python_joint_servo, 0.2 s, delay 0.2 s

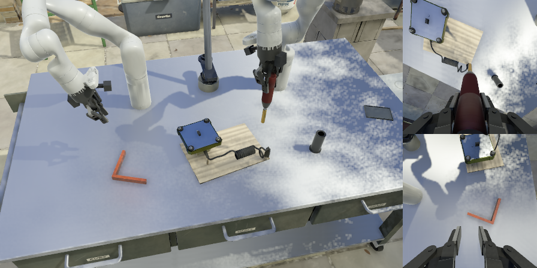R joints -88 44 -87 104 25 76 85, 360 -457 241, -1 35 -94, 100 0 -1, 31. L joints -2 25 -62 82 33 87 88, 437 107 350, 16 11 -98, -53 85 1, 38. Camera 1248 -285 1064, -66 13 -74, 20 98 0
right.servo_j([-1.536, 0.776, -1.519, 1.814, 0.438, 1.324, 1.485])
right.gripper.move(0.031)
left.servo_j([-0.036, 0.429, -1.081, 1.430, 0.579, 1.517, 1.537])
left.gripper.move(0.038)

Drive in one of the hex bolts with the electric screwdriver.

right.servo_j([-1.537, 0.777, -1.520, 1.814, 0.438, 1.323, 1.485])
left.servo_j([0.203, 0.550, -1.116, 1.322, 0.694, 1.549, 1.612])
left.gripper.move(0.000)
